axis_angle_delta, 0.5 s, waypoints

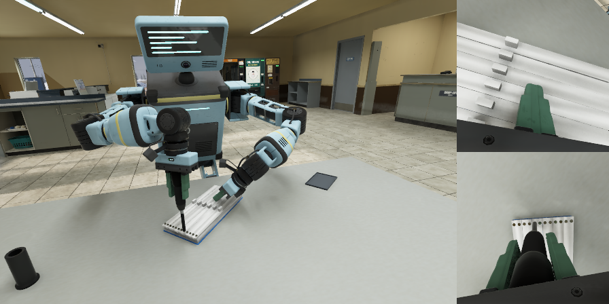R 585 -91 161, 9 -6 -99, -58 -81 0, 34. L 440 45 41, -44 -57 -69, -78 63 -2, 0. Base. Camera 1173 -84 474, -92 23 -32, 25 97 -4

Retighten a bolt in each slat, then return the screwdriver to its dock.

right position: 0.0 0.0 0.1; gripper: 0.0
left position: -0.1 0.0 -0.2; rotation: 1.00 -0.07 0.04 0.2
